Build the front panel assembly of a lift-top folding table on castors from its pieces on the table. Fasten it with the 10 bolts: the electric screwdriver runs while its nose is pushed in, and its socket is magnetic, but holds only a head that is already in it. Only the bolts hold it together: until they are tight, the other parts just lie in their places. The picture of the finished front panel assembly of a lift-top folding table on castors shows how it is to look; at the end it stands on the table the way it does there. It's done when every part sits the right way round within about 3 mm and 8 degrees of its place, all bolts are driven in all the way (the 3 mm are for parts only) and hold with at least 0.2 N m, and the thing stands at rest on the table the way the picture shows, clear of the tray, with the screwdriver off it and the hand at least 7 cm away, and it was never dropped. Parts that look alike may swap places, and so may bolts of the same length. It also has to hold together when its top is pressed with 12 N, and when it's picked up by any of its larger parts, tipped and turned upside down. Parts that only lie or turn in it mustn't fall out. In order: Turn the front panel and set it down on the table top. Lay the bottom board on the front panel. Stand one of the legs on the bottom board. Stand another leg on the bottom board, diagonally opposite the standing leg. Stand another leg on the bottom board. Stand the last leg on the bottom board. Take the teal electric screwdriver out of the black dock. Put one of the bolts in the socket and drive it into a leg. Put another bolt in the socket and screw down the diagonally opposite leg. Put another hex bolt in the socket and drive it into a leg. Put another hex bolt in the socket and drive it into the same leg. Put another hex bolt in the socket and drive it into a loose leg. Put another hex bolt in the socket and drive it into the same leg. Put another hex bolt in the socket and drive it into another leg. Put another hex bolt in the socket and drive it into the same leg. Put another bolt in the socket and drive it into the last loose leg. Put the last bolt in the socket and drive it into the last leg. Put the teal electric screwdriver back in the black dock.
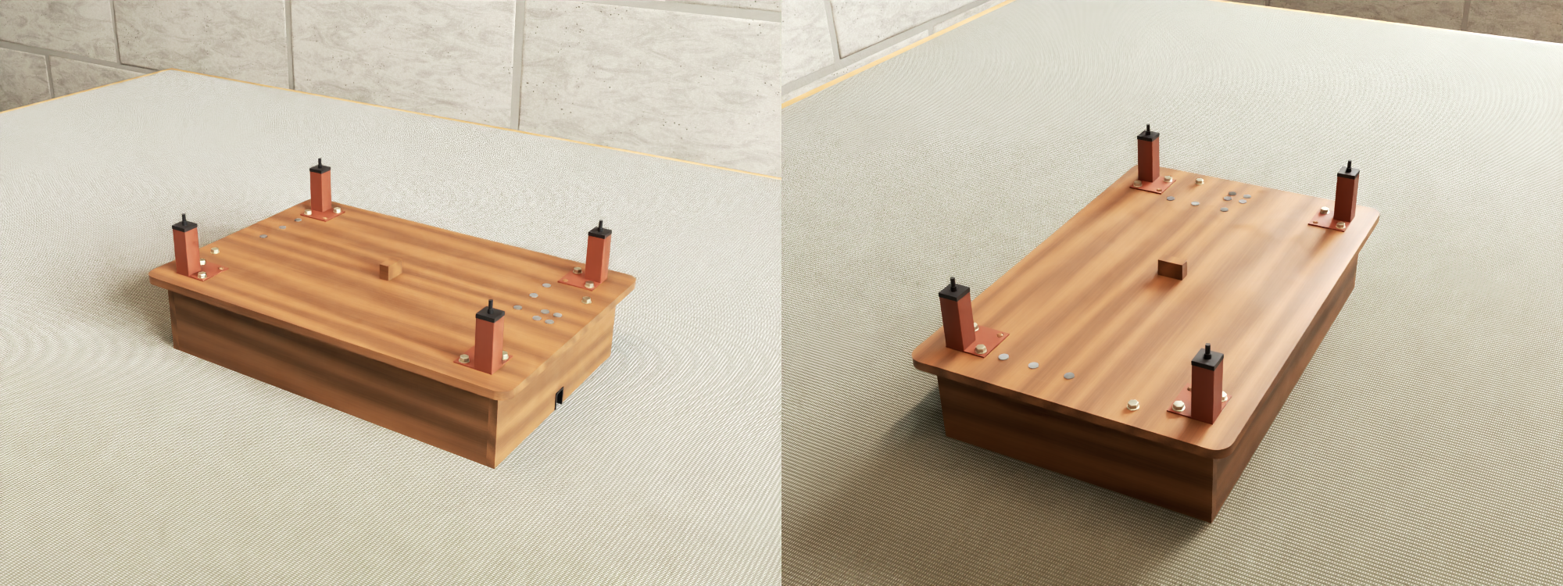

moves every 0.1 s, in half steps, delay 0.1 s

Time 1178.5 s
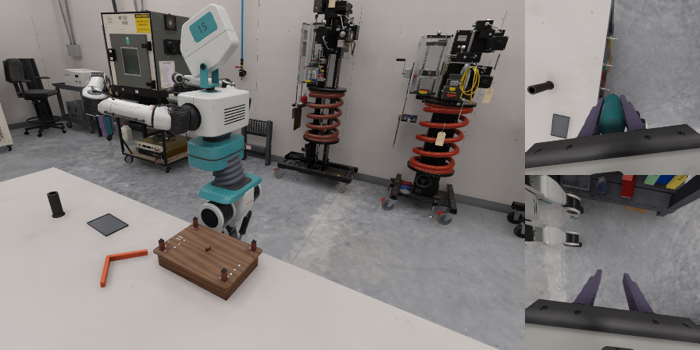C524 R384609675499600500413499550050e451556706 L313606592499600500520500598037e344554524

L475504414500476500500
L472506406500476500500
L470508402500474500500
L470508404498474498500
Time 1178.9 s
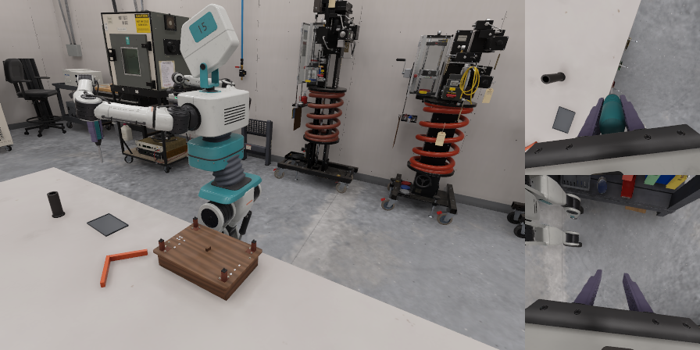C524 R384609674499600500413499550050e451556706 L308608574499600501503499600037e346556510

L472506406498474498500
L470506406500474500500
L468506404500474502500
L470506404498474500500
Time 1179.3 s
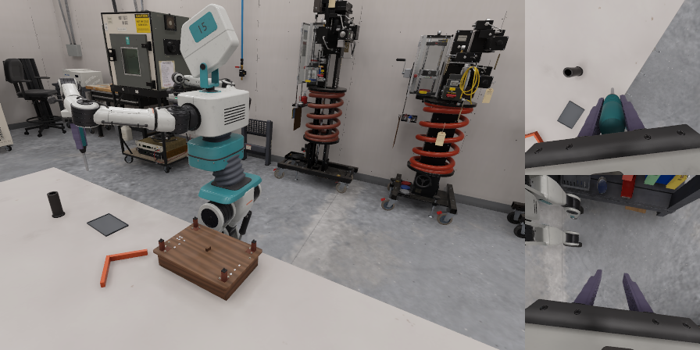C524 R384609675499600500413499550050e451556706 L301610553500600501483499599037e350558497

L472504406498474500500
L470504406498476500500
L470504404500476500500
L473504410500476502500e516498475
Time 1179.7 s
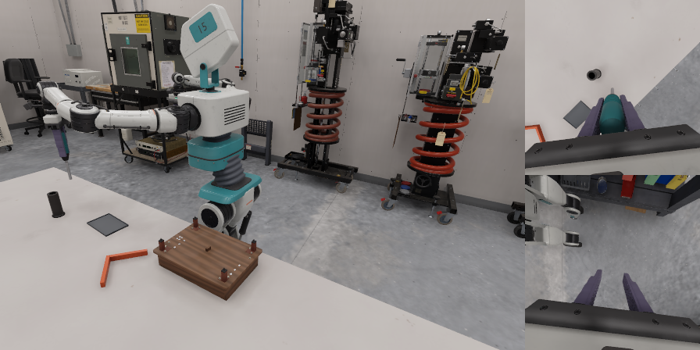C524 R384609674499600500413499550050e451556706 L294611532500600500464500593037e354560489

L476502422498478502500
L481498443498484502500
L487498463500490500500
L494498480
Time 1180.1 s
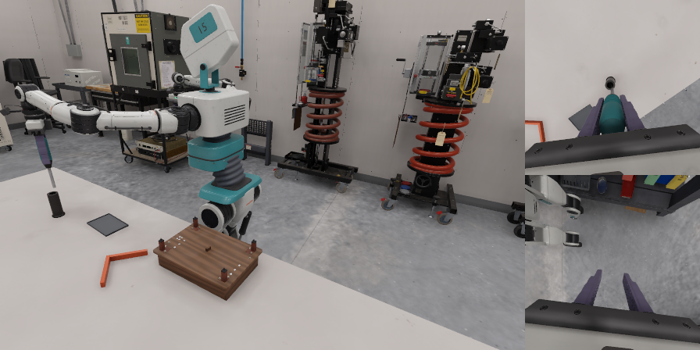C524 R384609674499600500413499550050e451556706 L289613515499600500450500586037e357560485

hold
L500498500498500502500
hold
hold
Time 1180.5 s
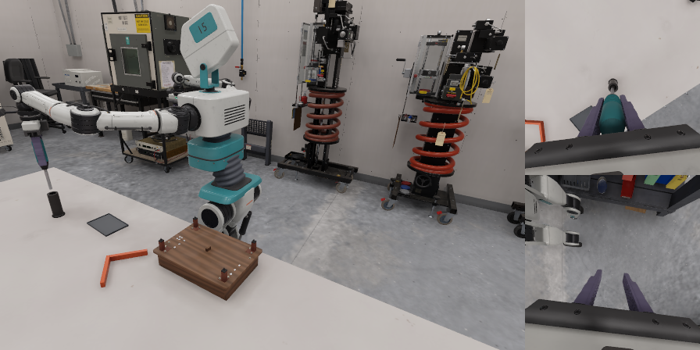C524 R384609674499600500413499550050e451556706 L288613512499600500448500586037e357561484

hold
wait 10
L500502500
L500508502
L502524502
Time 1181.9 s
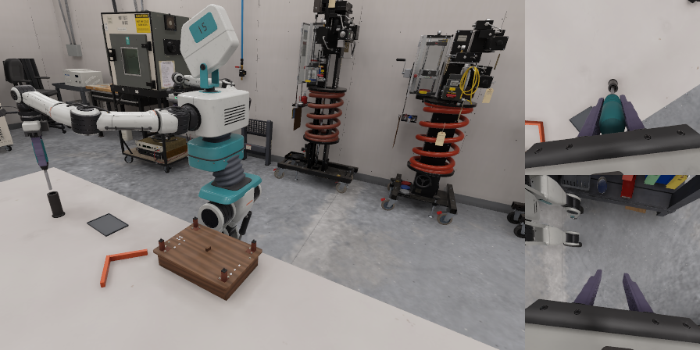C524 R384609674499600500413499550050e451556706 L288614512499600500448500586037e357561484

L502538502
L500550500
L500560500
L502564500
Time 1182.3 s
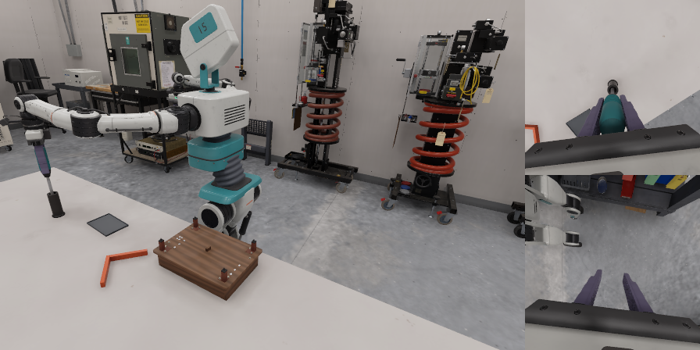C524 R384609674499600500413499550050e451556706 L288623513499600499448500586037e357563483

L502562500
L502554500
L502544500
L500532500
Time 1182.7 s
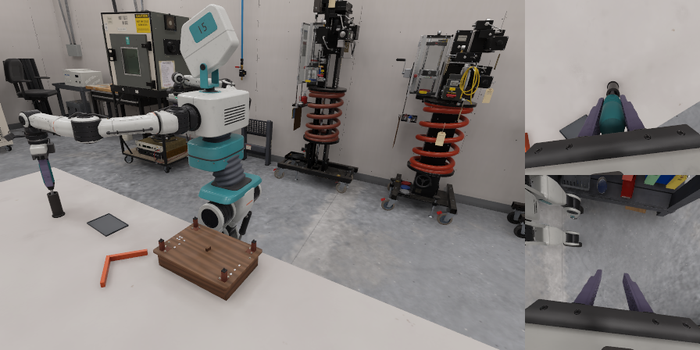C524 R384609674499600500413499550050e451556706 L288637513499600500448500586037e358567483

L500524500
L500516500
L500510502
L500506500
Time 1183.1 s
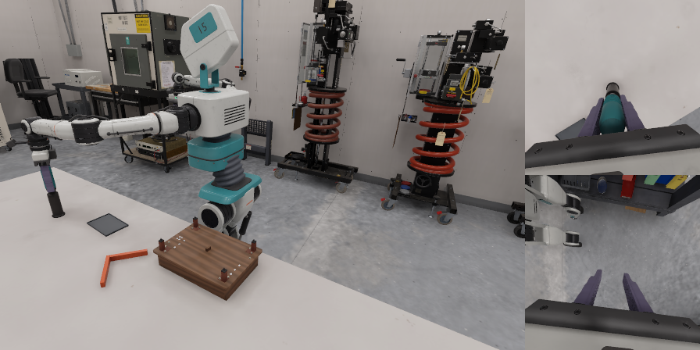C524 R384609674499600500413499550050e451556706 L288642513499600500448499586037e358569483

L502504500
hold
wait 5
L502502500500500498537
hold
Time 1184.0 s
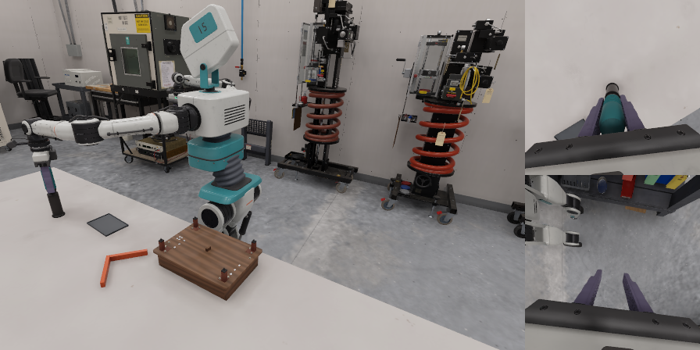C524 R384609674499600500413499550050e451556706 L287643513498600500448499585037e358570483

hold
hold
hold
L500500500
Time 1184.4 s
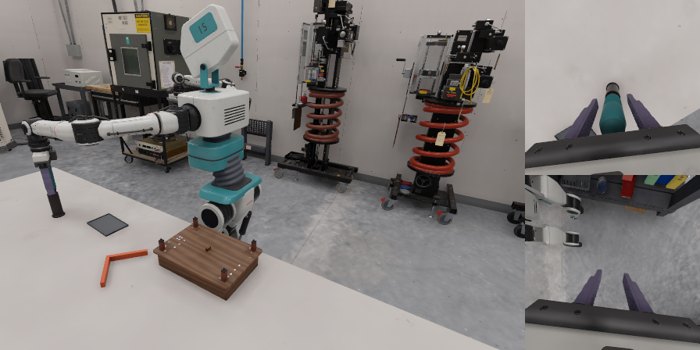C524 R384609674499600500413499550050e451556706 L288643513499600500448500585074e357570483

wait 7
L500496500
L500486500
L502472500
L502458500
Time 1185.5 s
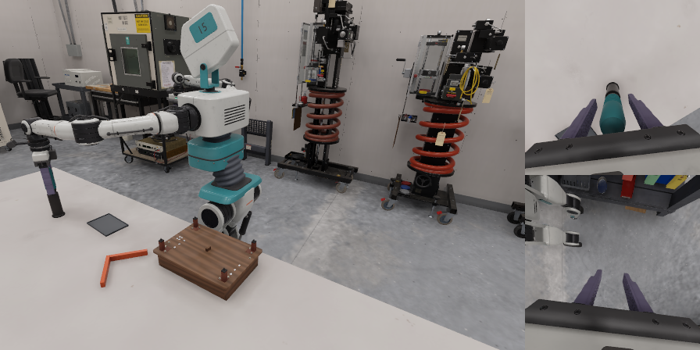C524 R384609674499600500413499550050e451556706 L288642513499600500448500586074e357569483

L500442500
L502432500e500474500
L502426500
L502424500
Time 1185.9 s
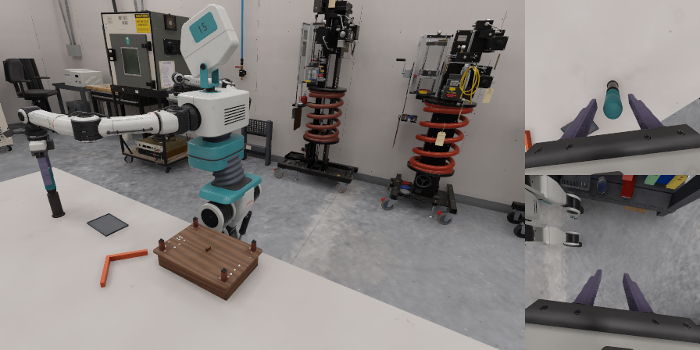C524 R384609674499600500413499550050e451556706 L288630513499600500448500586074e358566482

L502430500
L500438502
L500452502
L500468500
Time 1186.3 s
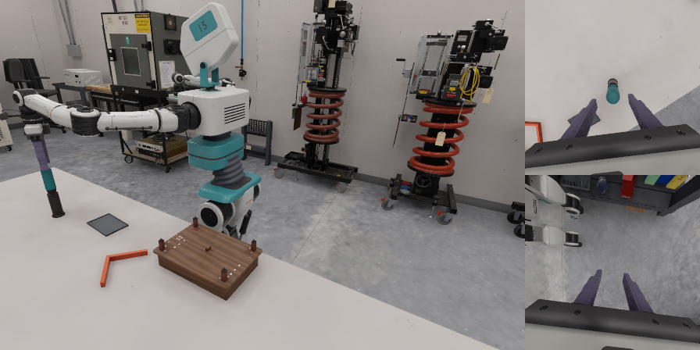C524 R384609674499600500413499550050e451555706 L288615513499600500448499586074e357561484

L498482500
L498492500
hold
L500500500
